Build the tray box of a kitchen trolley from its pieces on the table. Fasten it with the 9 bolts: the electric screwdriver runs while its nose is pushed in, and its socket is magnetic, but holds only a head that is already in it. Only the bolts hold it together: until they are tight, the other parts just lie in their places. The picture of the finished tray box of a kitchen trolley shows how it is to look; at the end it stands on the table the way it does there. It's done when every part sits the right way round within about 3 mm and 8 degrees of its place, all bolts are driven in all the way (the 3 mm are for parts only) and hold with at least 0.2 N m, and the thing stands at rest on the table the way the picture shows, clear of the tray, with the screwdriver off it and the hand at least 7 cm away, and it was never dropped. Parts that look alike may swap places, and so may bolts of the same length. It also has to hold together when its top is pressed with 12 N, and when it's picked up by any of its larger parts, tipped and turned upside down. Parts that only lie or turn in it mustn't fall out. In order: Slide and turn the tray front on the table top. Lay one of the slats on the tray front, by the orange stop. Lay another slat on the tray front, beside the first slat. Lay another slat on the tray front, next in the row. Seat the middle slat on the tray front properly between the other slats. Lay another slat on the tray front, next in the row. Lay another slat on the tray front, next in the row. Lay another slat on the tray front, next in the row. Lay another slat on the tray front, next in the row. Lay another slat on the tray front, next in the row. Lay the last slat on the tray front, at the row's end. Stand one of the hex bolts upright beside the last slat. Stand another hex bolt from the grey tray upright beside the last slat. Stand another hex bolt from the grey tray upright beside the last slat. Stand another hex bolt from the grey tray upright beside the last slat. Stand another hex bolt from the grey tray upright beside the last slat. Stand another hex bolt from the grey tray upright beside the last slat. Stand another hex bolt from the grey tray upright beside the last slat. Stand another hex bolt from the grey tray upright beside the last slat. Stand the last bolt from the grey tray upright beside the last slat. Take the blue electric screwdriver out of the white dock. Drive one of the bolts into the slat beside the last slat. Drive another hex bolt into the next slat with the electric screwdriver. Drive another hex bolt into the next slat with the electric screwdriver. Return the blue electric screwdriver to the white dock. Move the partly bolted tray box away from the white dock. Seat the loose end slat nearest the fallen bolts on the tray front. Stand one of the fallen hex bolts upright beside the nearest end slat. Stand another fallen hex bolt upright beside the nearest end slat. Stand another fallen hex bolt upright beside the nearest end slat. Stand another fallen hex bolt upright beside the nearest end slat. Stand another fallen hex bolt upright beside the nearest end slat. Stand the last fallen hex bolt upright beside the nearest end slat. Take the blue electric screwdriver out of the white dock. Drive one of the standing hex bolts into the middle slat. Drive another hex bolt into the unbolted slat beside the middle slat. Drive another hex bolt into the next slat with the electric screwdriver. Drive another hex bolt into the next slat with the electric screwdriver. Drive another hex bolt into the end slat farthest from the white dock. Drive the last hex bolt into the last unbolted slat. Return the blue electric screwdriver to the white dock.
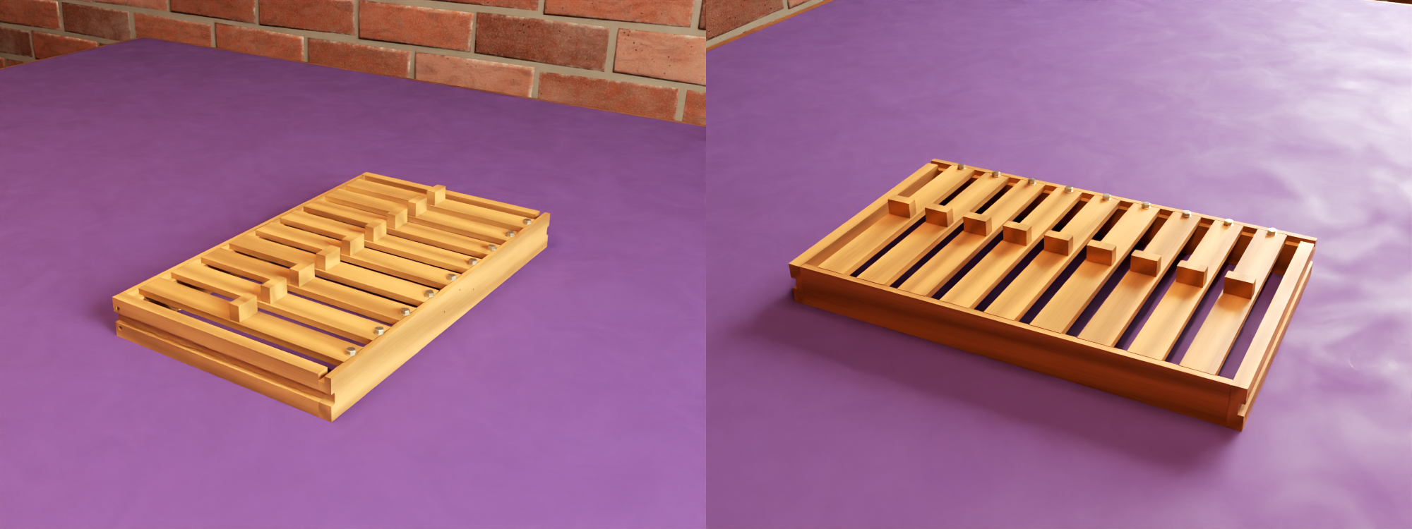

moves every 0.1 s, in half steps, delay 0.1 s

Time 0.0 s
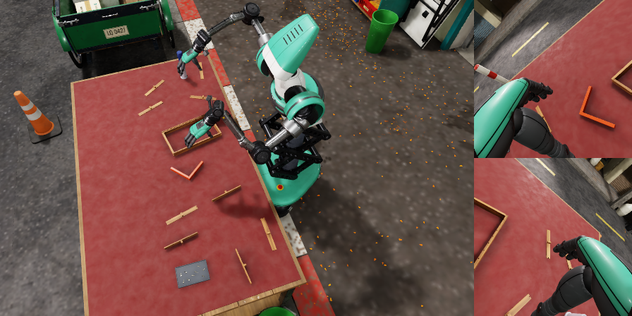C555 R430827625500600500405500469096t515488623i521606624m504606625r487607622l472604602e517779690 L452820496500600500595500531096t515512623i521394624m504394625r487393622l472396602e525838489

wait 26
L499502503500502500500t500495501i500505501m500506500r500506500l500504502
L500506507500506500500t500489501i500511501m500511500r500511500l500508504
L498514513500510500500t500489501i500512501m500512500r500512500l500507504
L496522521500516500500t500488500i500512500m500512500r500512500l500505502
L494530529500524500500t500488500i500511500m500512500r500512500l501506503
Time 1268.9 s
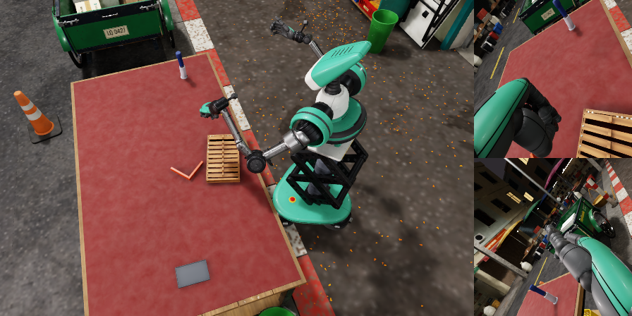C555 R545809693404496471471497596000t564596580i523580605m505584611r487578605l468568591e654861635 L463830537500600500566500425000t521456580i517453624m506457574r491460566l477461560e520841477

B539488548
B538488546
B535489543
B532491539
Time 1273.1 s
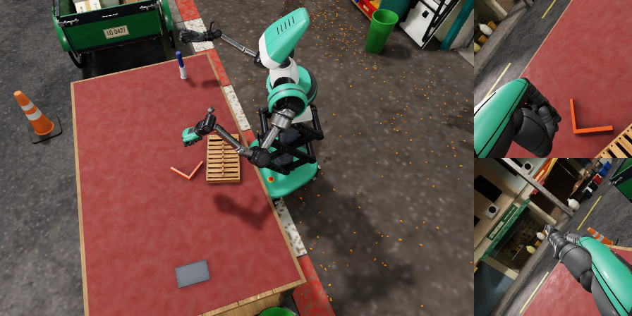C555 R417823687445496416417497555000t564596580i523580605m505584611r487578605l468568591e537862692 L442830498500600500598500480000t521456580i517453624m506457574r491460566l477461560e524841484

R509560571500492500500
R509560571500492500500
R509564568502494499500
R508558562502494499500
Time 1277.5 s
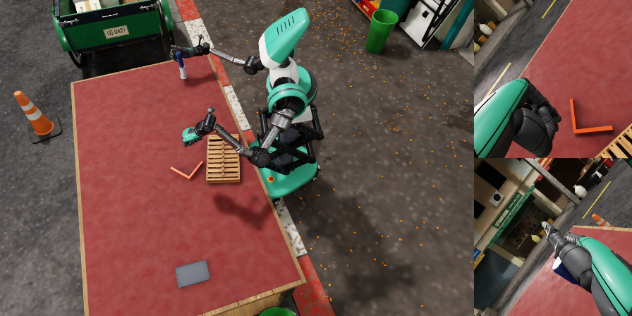C555 R400848678454497411411497546000t564596580i523580605m505584611r487578605l468568591e522864679 L442830498500600500598500480000t521456580i517453624m506457574r491460566l477461560e524841484

R507500492
R503500494
hold
hold
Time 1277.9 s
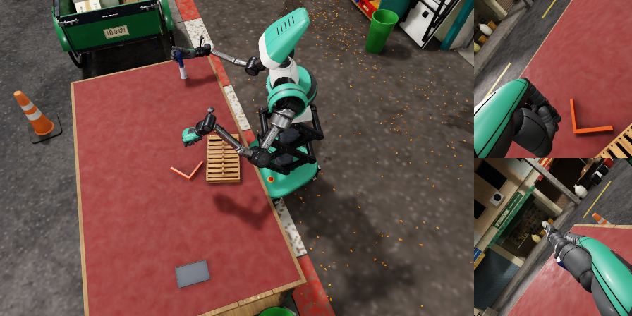C555 R401848676454496411411497546000t564596580i523580605m505584611r487578605l468568591e523865678 L442830498500600500598500480000t521456580i517453624m506457574r491460566l477461560e524841484

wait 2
Ri500498499m500498499r500498499
Ri499487493m500485492r501486492
hold
Ri499488492m500487491r500488491
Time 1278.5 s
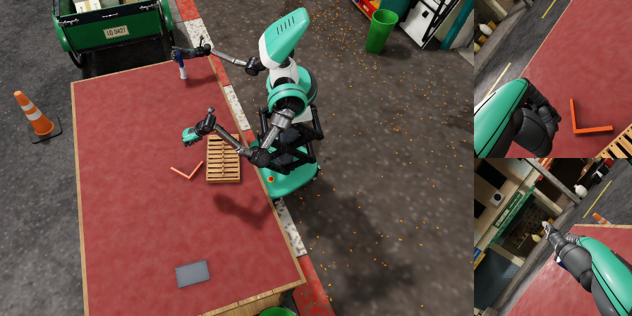C555 R401848676454497411411497546000t564596580i523572600m505574606r488569600l468568591e523865678 L442830498500600500598500480000t521456580i517453624m506457574r491460566l477461560e524841484

Ri500490491m500489490r500490490
Ri500493494m500490490r500491490
Ri500503503m500492489r500492489
Rm500493489r500494489
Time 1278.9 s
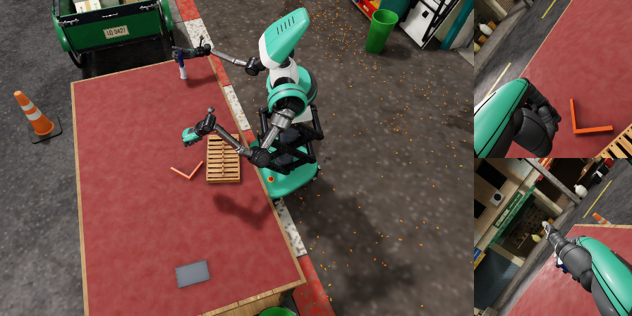C555 R401848676454497411411497546000t564596580i522561592m505560593r488556588l468568591e523865678 L442830498500600500598500480000t521456580i517453624m506457574r491460566l477461560e524841484

Rm500493488r500500501
Ri500498498m500500499r500500499l501495496
Ri500498498m500499499r500500499
Ri500497497m500499498r500499498l501496497
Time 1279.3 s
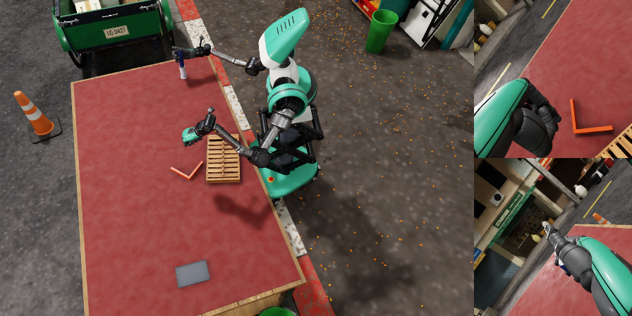C555 R401848676454497411411497546000t564596580i522564595m505555587r488553584l469565589e523865678 L442830498500600500598500480000t521456580i517453624m506457574r491460566l477461560e524841484

Ri500497497m500499498r500499498l500496498
Ri500496496m500499497r500499497l500496498
Ri500496496m500498497l500496498
Ri500497496r500499497l501497498
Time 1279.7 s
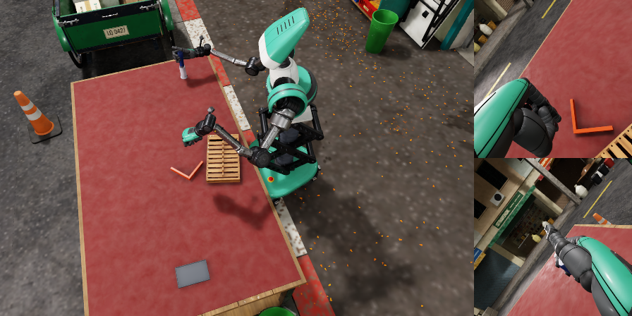C555 R401848676454496411411497546000t564596580i522560591m505554586r488552582l469561586e523865678 L442830498500600500598500480000t521456580i517453624m506457574r491460566l477461560e524841484

hold
R502498499i500498497m500498497r500499498
R502494499l500499499
R503490501i500498497m500499496r500499498e504496511
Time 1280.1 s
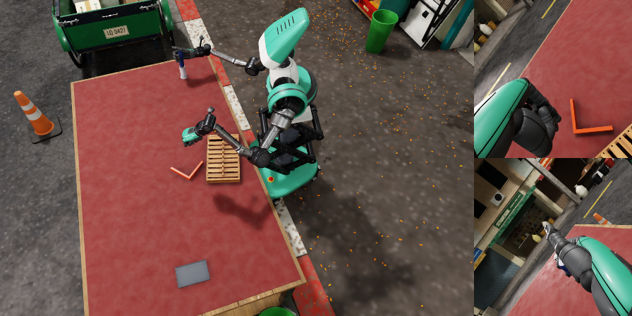C555 R401848676455496411411497546000t564596580i522557587m505553586r488551582l470559584e523865678 L442830498500600500598500480000t521456580i517453624m506457574r491460566l477461560e524841484

R503482501m500499496
R500474500i500498497m500499496r500499497l500499499
R497468499
R496460500500500496500m500499496r500499497l500499499
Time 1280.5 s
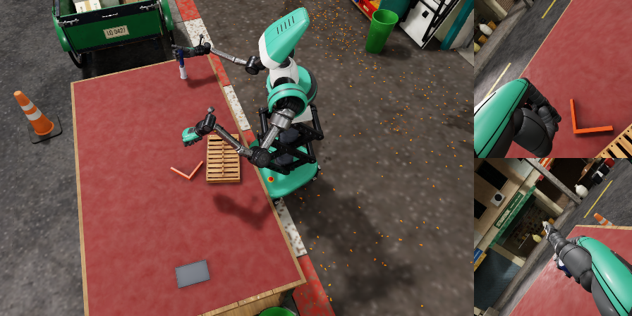C555 R401844676455496411411498546000t564596580i523556586m505551585r488550581l470558583e523864680 L442830498500600500598500480000t521456580i517453624m506457574r491460566l477461560e524841484

R493454500500500493500i500498497l500499499
R493446500500500493500m500499496r500499497
R493442500500500493500l500499499
R494438501i500498497m500499496r500499497
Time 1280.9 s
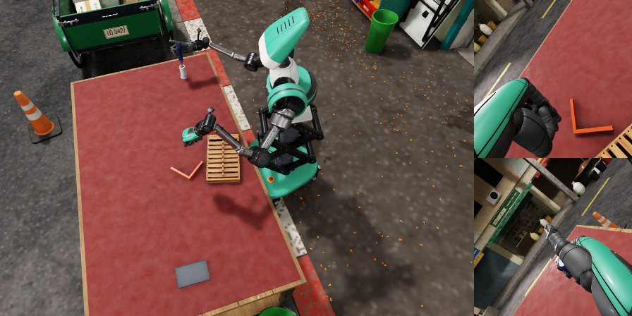C555 R400834676454497411411502545000t565596580i522555586m505550584r488548580l470557582e522861684 L442830498500600500598500480000t521456580i517453624m506457574r491460566l477461560e524841484

R497438499m500499496
R500440500l500499499
R500448500i500498497m500499496r500499497
R502462499
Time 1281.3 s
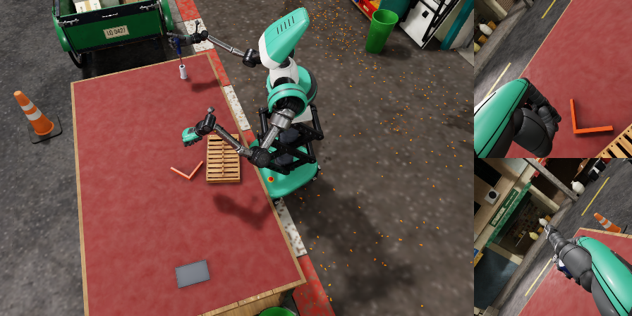C555 R399822676455498411411503545000t565596580i522554585m505549584r488548579l470556581e519856688 L442830498500600500598500480000t521456580i517453624m506457574r491460566l477461560e524841484

R503476501m500499496
R501486502r500499497l500499499
R500494500
Rm500499496
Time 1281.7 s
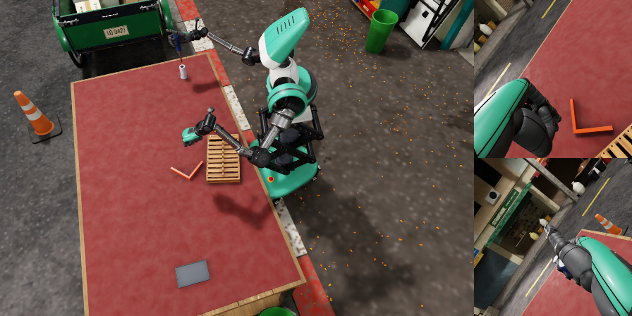C555 R399817676454498411411503545000t565596580i522553585m505548583r488546579l470556580e518854689 L442830498500600500598500480000t521456580i517453624m506457574r491460566l477461560e524841484

Ri500498497r500499497
Rm500499495l501499499
hold
Ri500499496r500499497
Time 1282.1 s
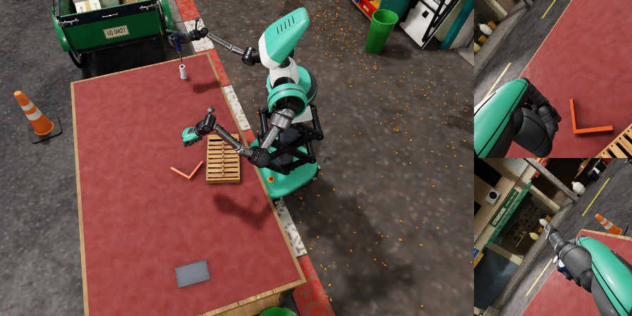C555 R399817676454498411411503545000t565595580i522552585m505547583r488545578l470555580e518854689 L442830498500600500598500480000t521456580i517453624m506457574r491460566l477461560e524841484

Rl500499499
Ri500499496
Rr500499497
Rl500499499
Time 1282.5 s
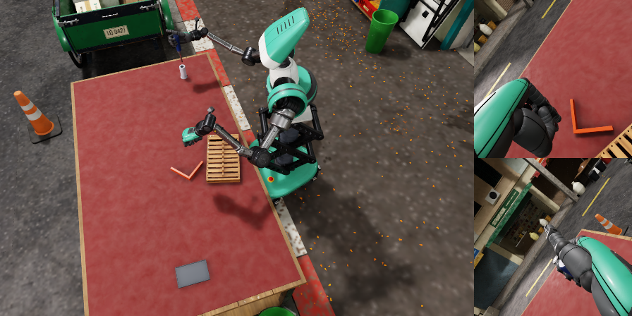C555 R399817676454498411411503545000t565595580i522551585m505547583r488545578l470554579e518854689 L442830498500600500598500480000t521456580i517453624m506457574r491460566l477461560e524841484

Ri500499496
Rm500500495r500499496
Rl500499499
Ri500499496
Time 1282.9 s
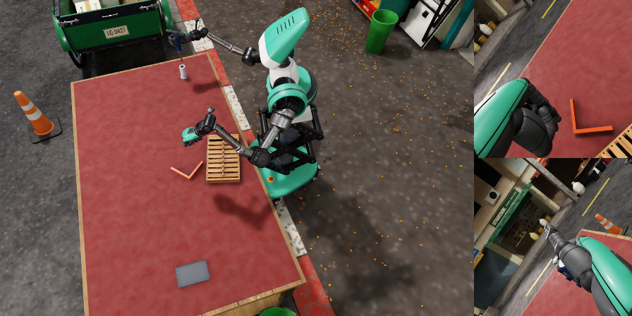C555 R399817676454498411411503545000t565595580i522551584m505546582r488544577l470553579e518854689 L442830498500600500598500480000t521456580i517453624m506457574r491460566l477461560e524841484

Rm500500495
Rl500499499
Ri500499496
Rm500500495
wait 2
Ri500499496m500500495
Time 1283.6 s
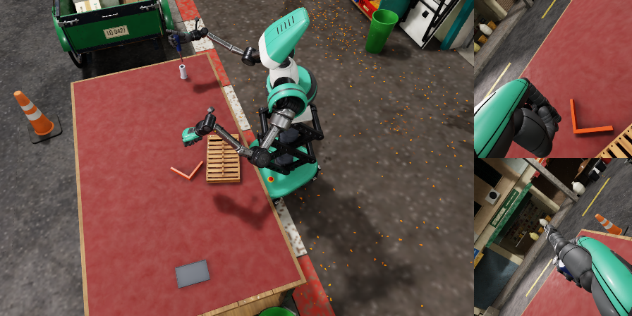C555 R399817676454498411411503545000t565595580i522550584m505546582r488543577l470552579e518854689 L442830498500600500598500480000t521456580i517453624m506457574r491460566l477461560e524841484

hold
hold
hold
Rm500500495
Ri500499496
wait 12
R502494499
R500478500
R501468502
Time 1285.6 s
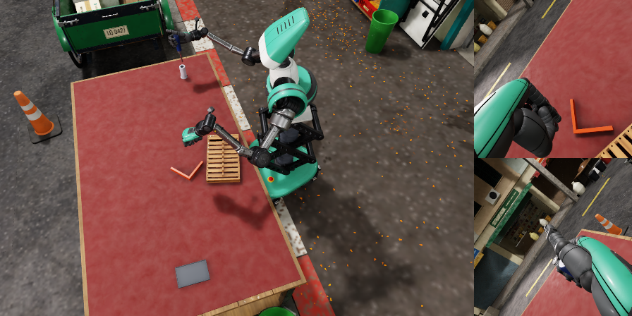C555 R399817676454498411411503545000t565595580i522550584m505545582r488543577l470552579e518854689 L442830498500600500598500480000t521456580i517453624m506457574r491460566l477461560e524841484

R501476502
hold
hold
hold
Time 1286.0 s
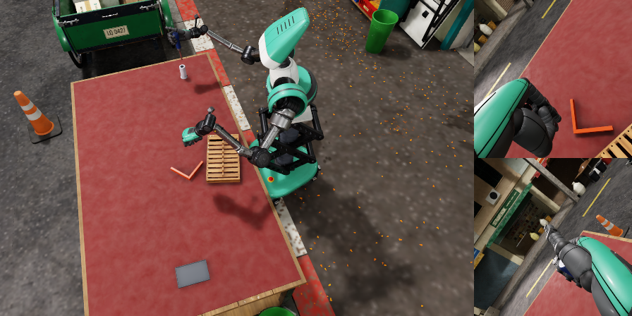C555 R399813676454498411411503545000t565595580i522550584m505545582r488543577l470552579e517852690 L442830498500600500598500480000t521456580i517453624m506457574r491460566l477461560e524841484

hold
B500502500
B498506499
B496513498
B494519498
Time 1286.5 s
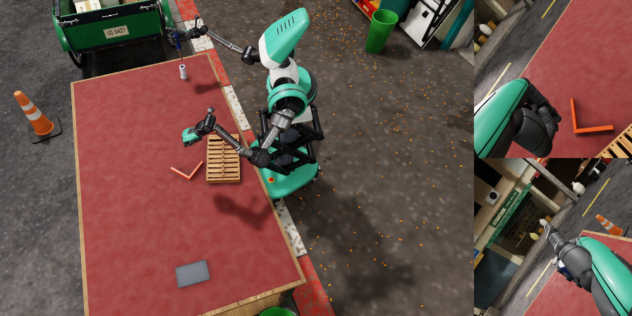C555 R399814676454498411411503546000t565595580i522550584m505545582r488543577l470552579e517852689 L442830497500600500598500480000t521456580i517453624m506457574r491460566l477461560e524841483

B492525497
B490531496
B489537495
B488542494
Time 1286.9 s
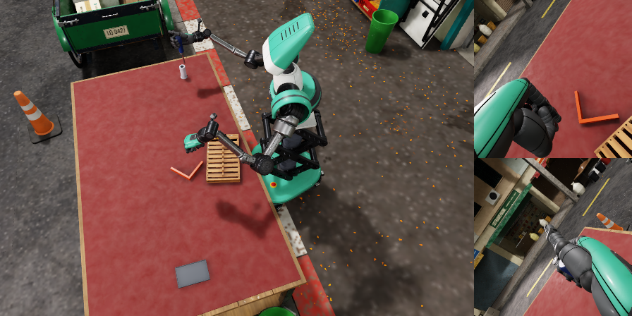C555 R405813665453498412412503546000t565595580i522550584m505545582r488543577l470552579e522852680 L446830486500600500598500479000t521456580i517453624m506457574r491460566l477461560e527841473

B486546494
B485549494
B484552493
B484554492
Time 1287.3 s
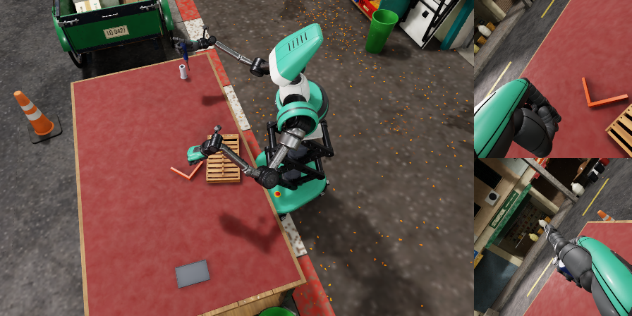C555 R413813648452498412412503548000t565595580i522550584m505545582r488543577l470552579e530852661 L451830468500600500597500477000t521456580i517453624m506457574r491460566l477461560e532841455

B484555493
B483556493
B483556492
B484554492
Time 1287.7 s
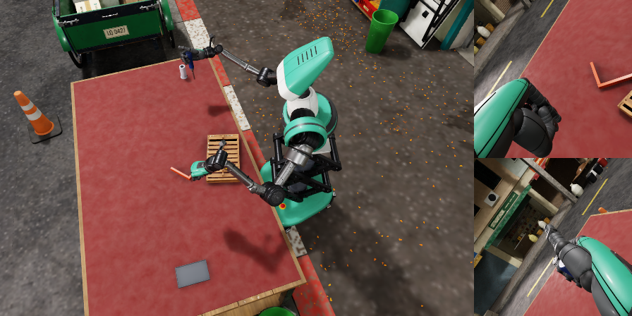C555 R423813628450498414414503550000t565595580i522550584m505545582r488543577l470552579e540852639 L457830448500600500597500475000t521456580i517453624m506457574r491460566l477461560e537841433

B484552493
B485550494
B486547494
B487542494
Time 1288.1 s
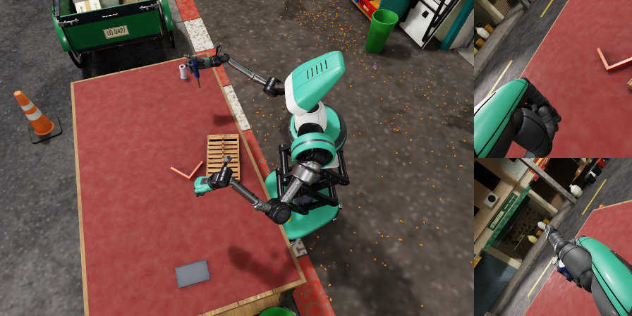C555 R432813609448498415415503552000t565595580i522550584m505545582r488543577l470552579e550852617 L462830428500600500596500473000t521456580i517453624m506457574r491460566l477461560e542841411

B488538495
B490533496
B492527497
B494521497
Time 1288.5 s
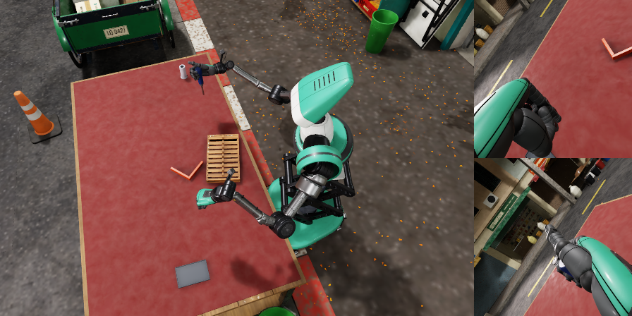C555 R438813596447498415415503553000t565595580i522550584m505545582r488543577l470552579e556852601 L466830414500600501596500471000t521456580i517453624m506457574r491460566l477461560e545841395

B495515498
B497508499
hold
hold
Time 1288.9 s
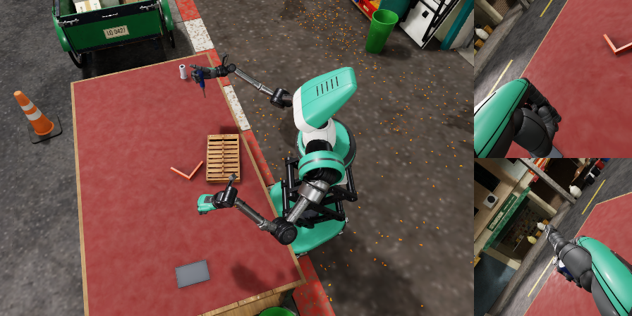C555 R440813591446498416416503554000t565595580i522550584m505545582r488543577l470552579e559852594 L467830409500600501596500471000t521456580i517453624m506457574r491460566l477461560e547841389

hold
hold
hold
hold
